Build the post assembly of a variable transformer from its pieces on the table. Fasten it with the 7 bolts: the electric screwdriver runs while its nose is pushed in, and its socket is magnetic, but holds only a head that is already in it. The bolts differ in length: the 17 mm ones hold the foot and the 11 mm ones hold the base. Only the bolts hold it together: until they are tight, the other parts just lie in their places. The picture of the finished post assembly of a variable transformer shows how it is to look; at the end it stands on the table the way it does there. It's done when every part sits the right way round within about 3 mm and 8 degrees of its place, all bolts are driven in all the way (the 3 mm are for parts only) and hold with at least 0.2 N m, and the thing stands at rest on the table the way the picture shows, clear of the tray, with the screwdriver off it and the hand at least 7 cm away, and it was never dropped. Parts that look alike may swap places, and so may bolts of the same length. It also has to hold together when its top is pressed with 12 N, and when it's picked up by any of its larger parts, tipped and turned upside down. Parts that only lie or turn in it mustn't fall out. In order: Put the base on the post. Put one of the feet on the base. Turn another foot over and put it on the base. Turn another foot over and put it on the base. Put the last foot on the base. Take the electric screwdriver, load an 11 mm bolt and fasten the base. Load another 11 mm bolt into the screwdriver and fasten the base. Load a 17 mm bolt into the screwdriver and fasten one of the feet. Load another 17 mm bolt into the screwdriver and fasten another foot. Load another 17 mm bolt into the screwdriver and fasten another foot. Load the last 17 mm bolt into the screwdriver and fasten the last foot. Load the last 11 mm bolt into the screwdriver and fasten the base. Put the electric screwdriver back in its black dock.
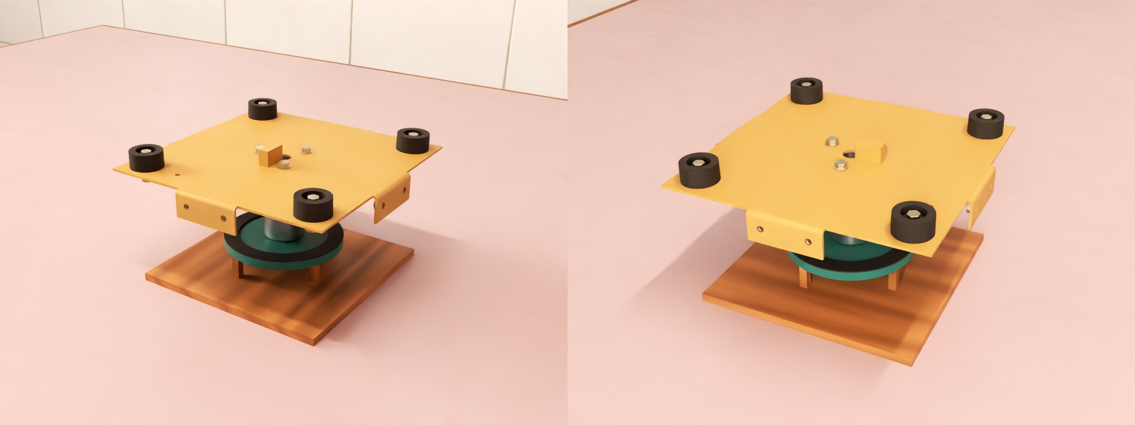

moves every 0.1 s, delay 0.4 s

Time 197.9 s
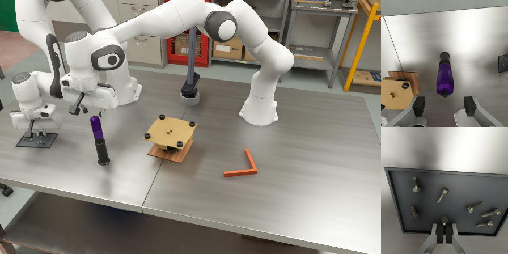C538 R334723524500600500400500499003e362579579 L412666483500600500405500531058e520598533

L500514500
L499513500
L499511500
L499509500
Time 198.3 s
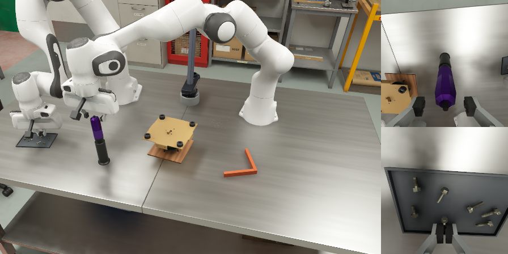C538 R334723524500600500400500499003e362579579 L412672483500600500405500531058e520599533

L500505500
hold
hold
hold
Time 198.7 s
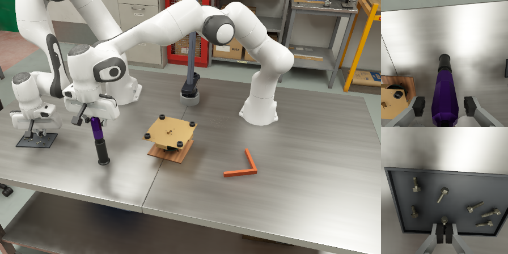C538 R334723524500600500400500499003e362579579 L412677483500600500405500531058e519601532

L500500500500500500460
L500500500500500500460
L500500500500500500460
L500500500500500500460
L500500500500500500463
hold
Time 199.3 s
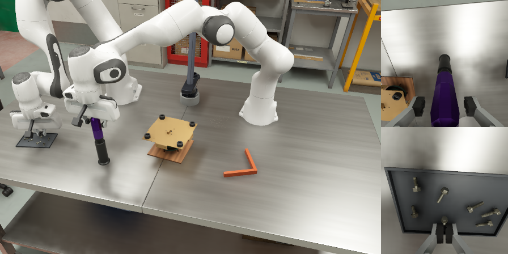C538 R334723524500600500400500499003e362579579 L412678483500600500405500531058e519601532

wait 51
R500499500 L500499500
R500493500 L500494500
R501486500500501500500e505492511 L500486500
R503479500500506500500 L500474500
R506477500500511500500 L499465500
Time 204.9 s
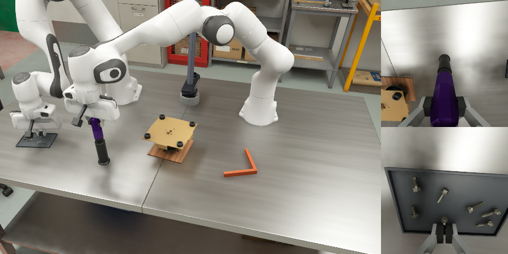C538 R334723524500600500400500499003e362579579 L412678483500600500405500531034e519601532

R510481499500520500500 L499462500
R514488498500528499500 L499464500
R517492497500531500500 L499465500
R519493497501531500500 L500464500
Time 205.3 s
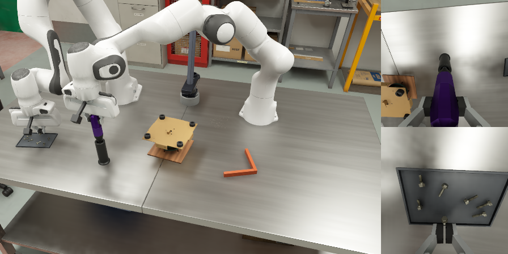C538 R335717524500600500400500505003e368574584 L412671483500600500405500531034e520599533

R520493498500530500500 L502462501
R520494498500529500500 L507463501501500501500
R518496498500526500500 L518473501504501506500
R515498498500523500500 L528485501505502510500
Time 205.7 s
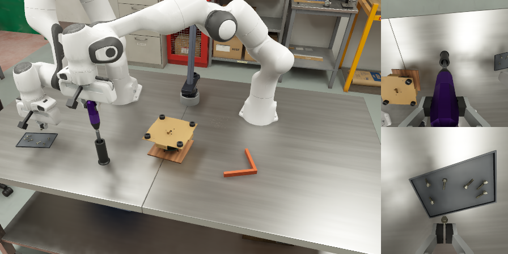C538 R340712523500600500408500540003e374571583 L412658483500600500405500531034e521598533

R514497499500523500500 L536491503506502512500
R517497498500526500500 L543493506507502513500
R519496497500529500500 L550494505508502515500
R519496498500531500500 L553497506508502516500
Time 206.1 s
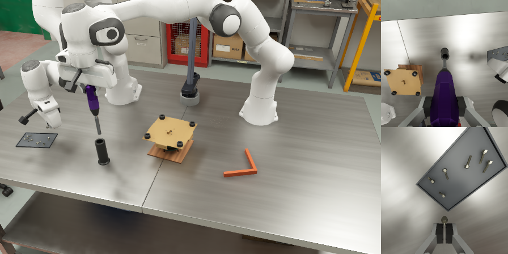C538 R349709522500600500438500578003e382568582 L417643484494600504405493532034e530585535

R518495498500531500500 L553497507508502516500
R519495498500531500500 L553497507508503515500
R520495498500531500500 L551497506508503514500
R519496498500531500500 L546498505507502513500
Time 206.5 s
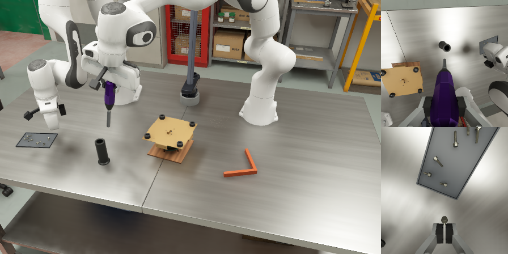C538 R356708522500600500470500595003e386566582 L433641485476596513410473533034e547572539

R519497498500531500500 L538500503505501511500
R519496497500532500500 L524505502504501507500
R520496497500531499500 L511507501
R519496498500531499500 L503505501
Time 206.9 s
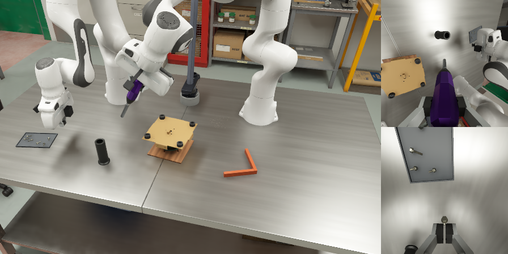C538 R364706521500600500518500598003e393565583 L455640489455586525421449533034e567562549

R519496498500531500500
R519496498500531500500 L500499499500500501500
R519496498500531500500
R520497498500532500500
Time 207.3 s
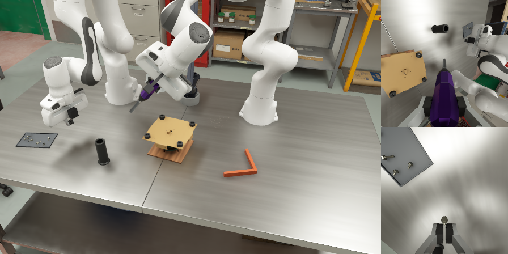C538 R372704520500600500562500578003e398563584 L466642490446578530428438531034e574561553

R520497497500532500500
R519496498500531499500
R518495498500530497500
R518495497498529493500
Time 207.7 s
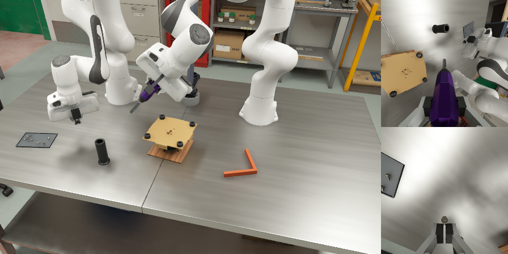C538 R381703519500600500591500540003e403562586 L466642490446578530428438531034e573561553

R518496497496528488500
R518496497495526484500
R517496496496526482500
R517496496498526481500
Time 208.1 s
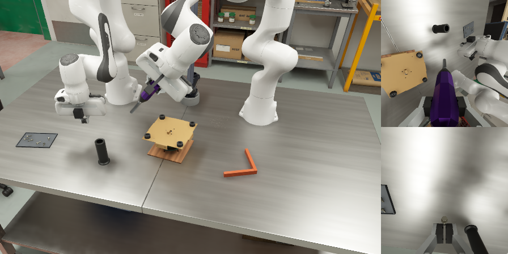C538 R390701518502600499599497487003e408561588 L466642490446578530428438531034e573561553

R518496497500525480500
R517495497501524479500
R517495497502523478500
R517495498503523477500
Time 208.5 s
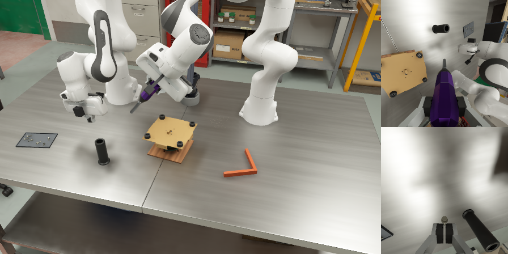C538 R397699517521597489586476455003e410561589 L466642490446578530428438531034e573561553

R517496498504522477500
R517495498506520476500
R517495497507519475500
R518495497508518474500
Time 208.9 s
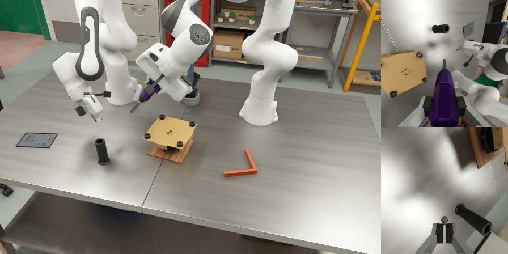C538 R404697515543587477553455428003e409561590 L466642490446578530428438531034e573561553

R520495497510517474500
R520495498511515473500
R519495498511513473500
R517496498512512472500
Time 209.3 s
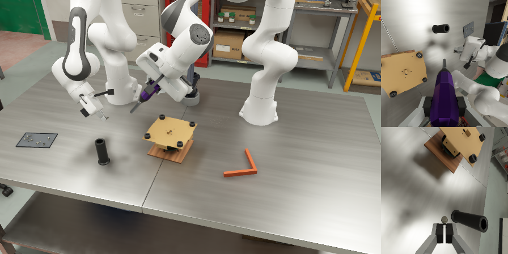C538 R412695514562571466510451414003e407561589 L466642490446578530428438531034e574561553

R516497497512510473500
R515498497511508475500
R514499496509506479500
R513502496505503488500
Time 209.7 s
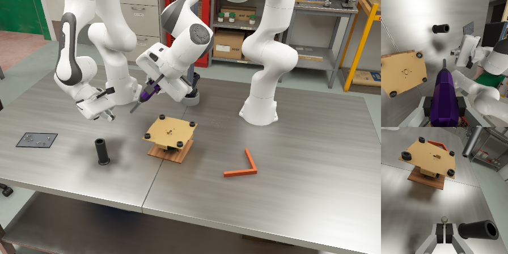C538 R422693512578546458468472409003e401563582 L466642490446578530428438531034e574561553

R511503496
R506501498
hold
R500500500
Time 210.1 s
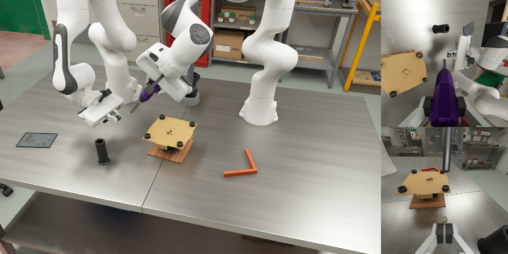C538 R428692511585525454453499412003e395567574 L466642490446578530428438531034e574561553

hold
hold
R500500500500501500500
hold
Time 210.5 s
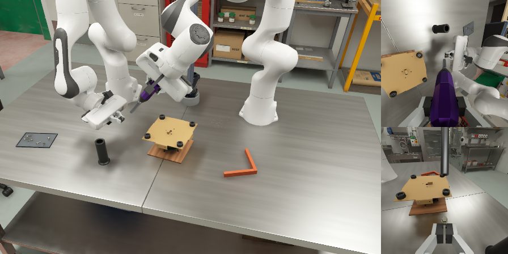C538 R431692510586524454453500412003e396567573 L466642490446578530428438531034e573561553

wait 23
L499499501
L496499503499501499500
L490498506496502496500
L480498511493504492500
L471497516490506489500
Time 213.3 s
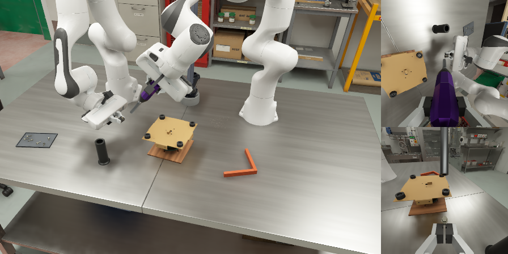C538 R431692510585524454452500412003e396567573 L466642490446578530428438531034e573561553

L462496521487508486500
L457494523485510483500
L455494526485511482500
L457494524487511483500
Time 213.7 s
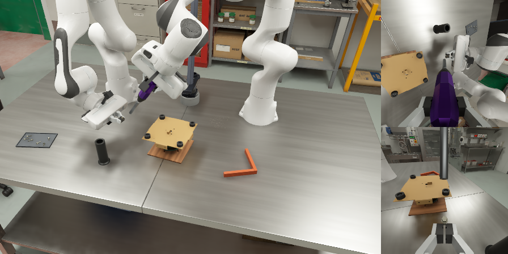C538 R431692510585524454452500412003e396567573 L462642492452583527425445536034e571561553

L462495522489510485500
L470497517491507487500e466516495
L481499511495505492500
L490502505498503496500
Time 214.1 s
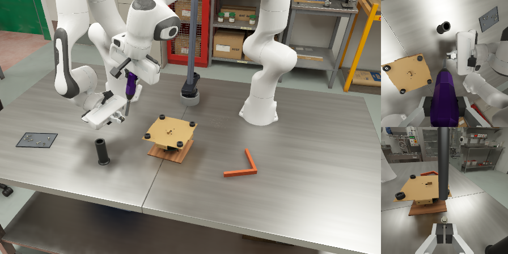C538 R431692510585524454452500412003e396567573 L445640502479597513421475556034e560564549

L496502501499501499500
hold
hold
hold
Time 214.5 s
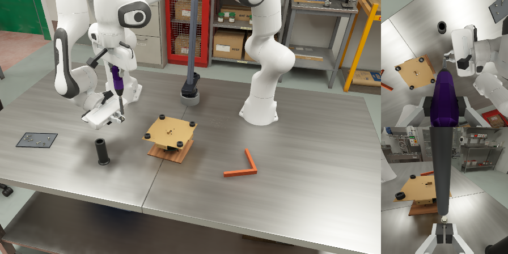C538 R431692510585524454452500412003e396567573 L432639509499600501425499566034e546571546

hold
hold
hold
hold
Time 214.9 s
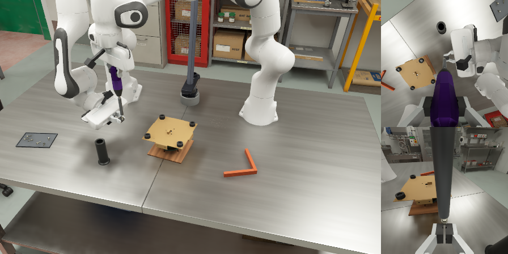C538 R430692510585524454452500412003e396567573 L430640509500600500426500567034e544571545

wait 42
L500500500
L501501500
L501501500
L500501500
L500501500
L500501500
L500500500
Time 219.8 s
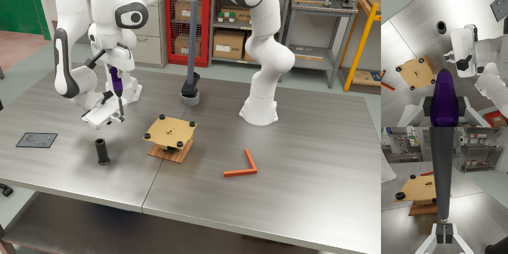C538 R431692510585524454452500412003e396567573 L431640510500600500426500567034e545571545

L500500500
L500501500
hold
L500501500
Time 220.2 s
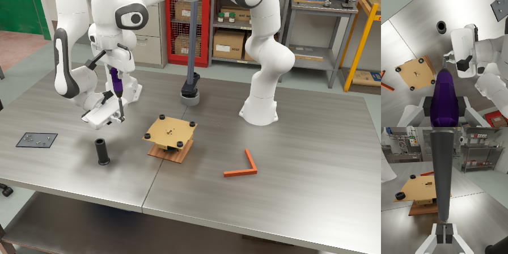C538 R431692510585524454452500412003e396567573 L431641509500600500426500567034e545571545

hold
L500501499
hold
L500500499
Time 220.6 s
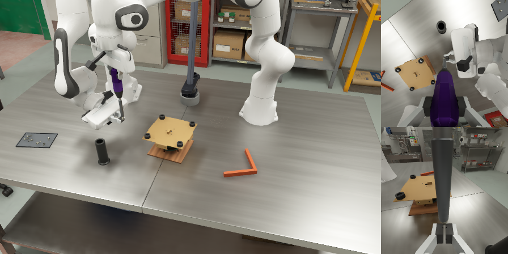C538 R431692510585524454452500412003e396567573 L431642509500600500426500567034e544572545

L499500499
hold
L501500500
hold
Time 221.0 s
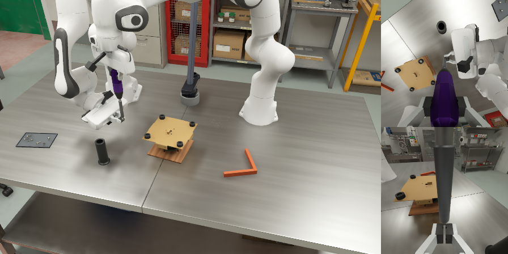C538 R431692510585524454452500412003e396567573 L431642509500600500426500567034e544572545

hold
L500498501
L499498501
hold
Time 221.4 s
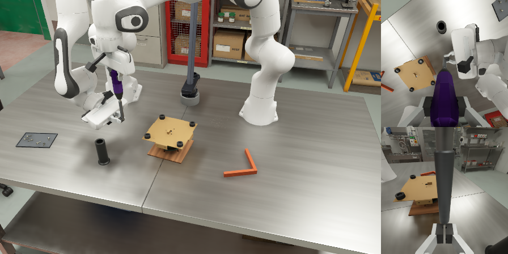C538 R431692510585524454452500412003e396567573 L431643509500600500426500567034e544572545

L499498500
R500500500
L499499499
hold
L501499500
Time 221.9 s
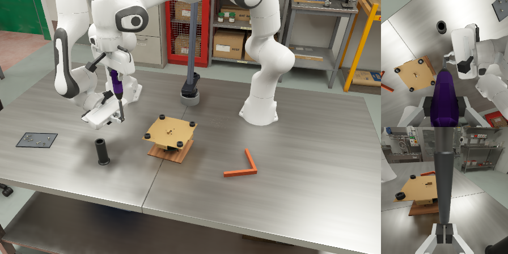C538 R431692510585524454452500412003e396567573 L431643509500600500426500567034e544572545

L501499501
L500500501
hold
hold
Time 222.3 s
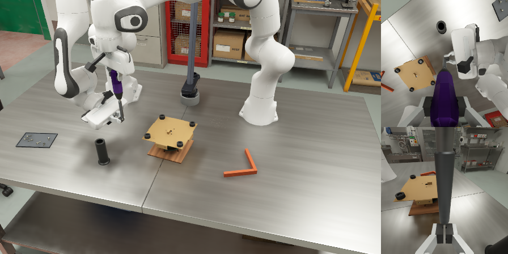C538 R430692510585524454452500412003e396567573 L430643509501600500426500567034e544572545

hold
hold
hold
hold
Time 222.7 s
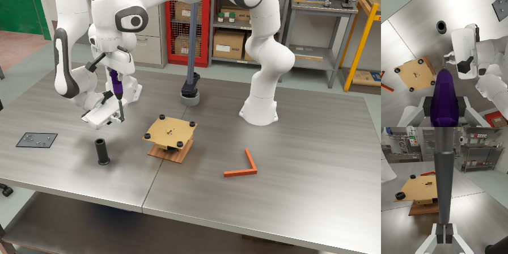C538 R431692510585524454452500412003e396567573 L430643509500600500426501567034e544572545

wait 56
R500500500500500500514
R500500500500500500506
hold
hold
hold
hold
R498499502 L500496500
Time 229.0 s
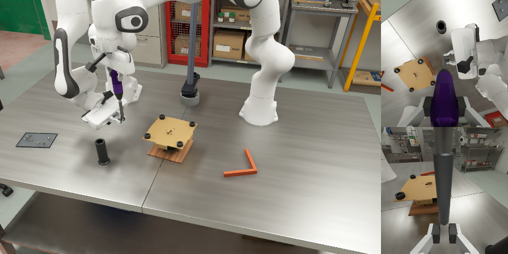C538 R431692510585524454452500412017e396567573 L430643509500600500426500567034e544572545

R493498504 L500490500
R485497507500500502500 L507488498
R476496510498499504500 L523492495
R470498511496497510500 L538498492
R468502507493495519500 L548501492
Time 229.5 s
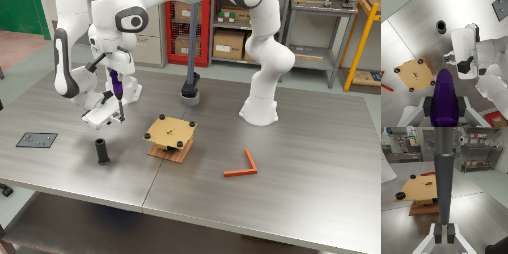C538 R430692510585524454452500412008e396567574 L430643509500600500426500567034e544572545

R467506503490492525500 L551503490
R466508500489489527500 L551503488
R466509499490488527500 L550505487
R467509499491487527500 L550505488
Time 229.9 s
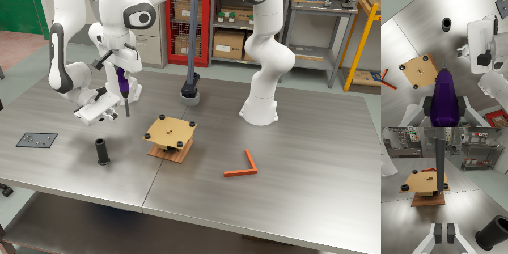C538 R421691514584529454454494411008e396565579 L439640508500600500426500567034e552568548

R468509499493485527500 L547508490
R469508498493484527500 L541510491
R469508499494483526500 L530513493
R469509500495481526500 L517513496
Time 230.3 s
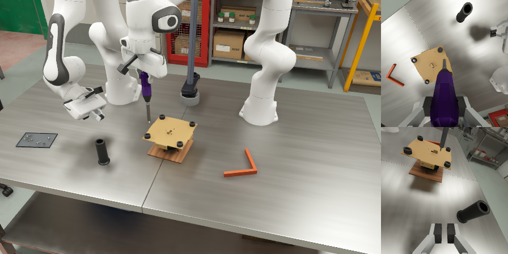C538 R406694515575553460475466409008e399563584 L461642503499600500426500567034e567562554

R470509500497480525500 L506510499
R470510500498479524500 L501505500
R470510499499478523500
R469509499500478522500 L500499500
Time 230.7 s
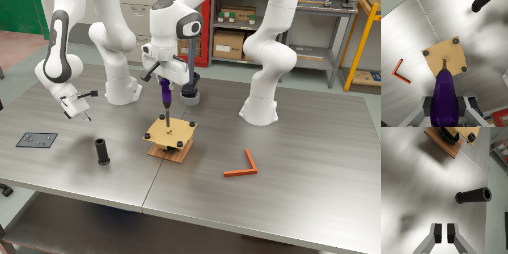C538 R392698515559575469513453413008e400563585 L479647499500600500426500567034e577560559

R468509499501477521500
R468509499503476521500
R468509500505476520500
R468509500506476519500
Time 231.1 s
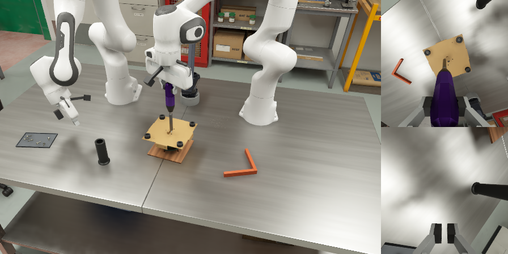C538 R379702515537591481555462426008e399564583 L480650498500600500426500567034e577560559

R467510500504475515500
R464512499502472508500e479510487
R465515499500473502500
R472516499500476500500
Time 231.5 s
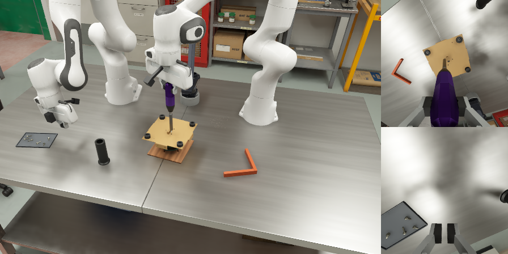C538 R365705515513599494585486450008e395565578 L481650499500600500426500567034e577560559

R481515499500482500500
R489514499499491500500
R496512500
hold
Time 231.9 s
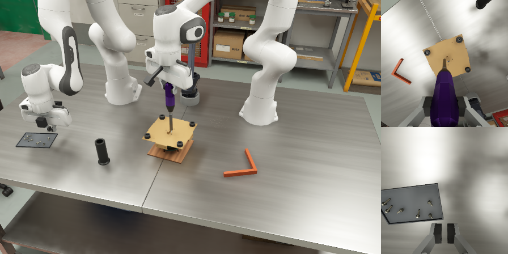C538 R350710515500600501599500487008e387570573 L481650499500600500426500567034e577560559

hold
hold
hold
R500500500
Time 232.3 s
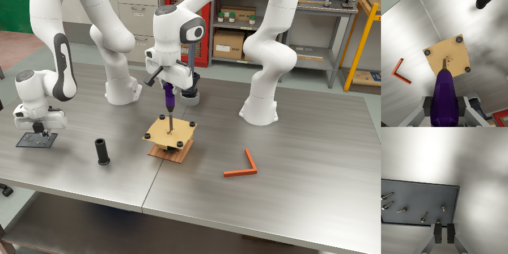C538 R344716514501600500600499505008e380574569 L480650499500600500426500567034e577560559

hold
hold
hold
hold
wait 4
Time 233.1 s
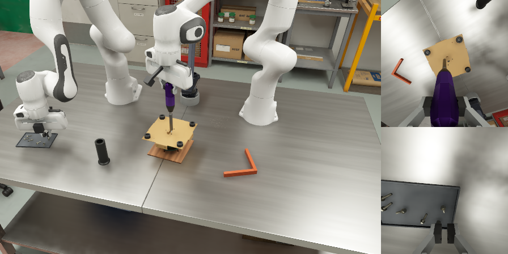C538 R345717514500600500600500504008e380574569 L481650499500600500426500567034e577560559

hold
hold
hold
hold
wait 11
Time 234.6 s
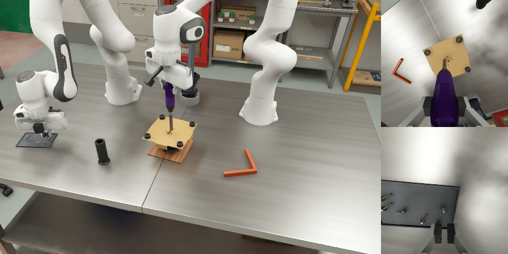C538 R345717514500600500600500504008e380574569 L481650499500600500426500567034e577560559

hold
hold
hold
hold
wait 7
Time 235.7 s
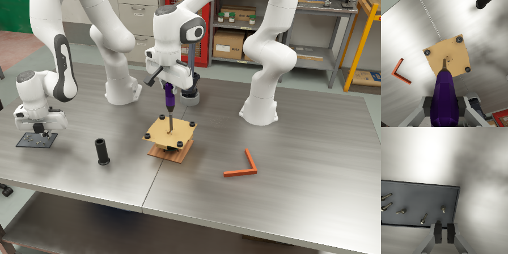C538 R345717514500600500600500504008e380574569 L481650499500600500426500567034e577560559

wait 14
R500501500
R500504500 L500500501
R499507500500501500500 L499501502
R499511499 L499502502
R500513499500501500500 L500502501
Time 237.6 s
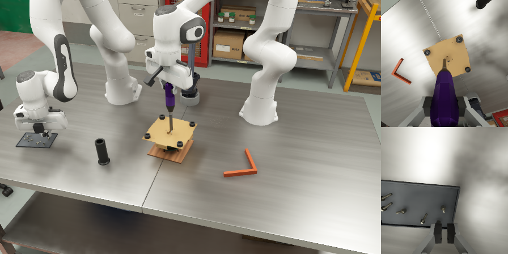C538 R345717514500600500600500504008e380574569 L481650499500600500426500567034e577560559

R500511499 L501502500
R500507500
R500504500 L500501499
R500503500
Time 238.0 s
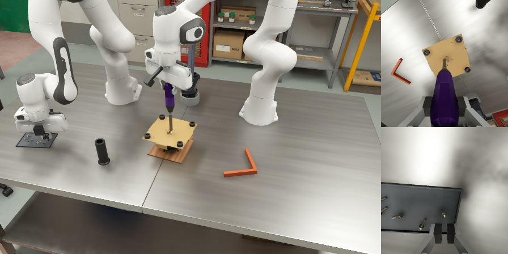C538 R344720514500600500600500503008e379576567 L480651499500600500426500567034e577560559

R500502500 L500501500
R500502500
R500501500 L500500500
R500500500500500500492 L500500500
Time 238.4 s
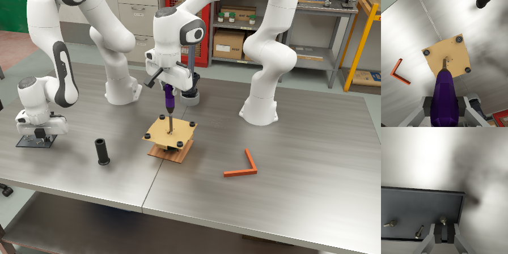C538 R344723514500600500600500503008e377578564 L480652499500600500426500567034e577560559

L500501500
L500501500
hold
L500500500
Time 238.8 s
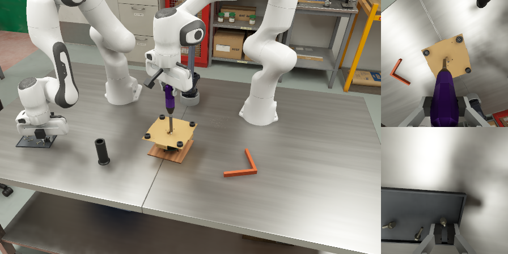C538 R344724514500600500600500503008e377578564 L480653499500600500426500567034e576560558

L500501501
hold
hold
L500499500
